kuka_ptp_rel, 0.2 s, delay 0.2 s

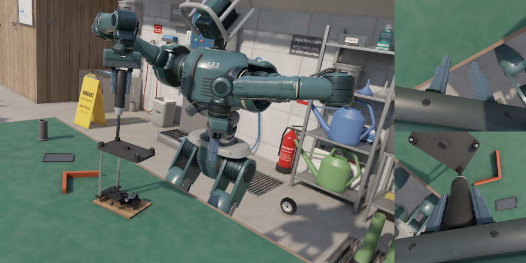R joints 115 21 -94 92 -66 94 11, 432 -46 1126, 0 0 -100, 87 -50 0, 32. L joints 126 70 -124 137 -82 82 17, 310 262 991, 0 1 -100, -71 -71 -1, 30. Torso joints 402. Base. Camera 1056 824 1348, -73 -62 -30, -67 73 13

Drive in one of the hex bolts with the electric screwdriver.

R: PTP_REL {A1 -0.06, A2 -0.05, A3 -0.03, A4 0.03, A5 -0.06, A6 -0.07, A7 0.05}
R: GRIP(0.0)
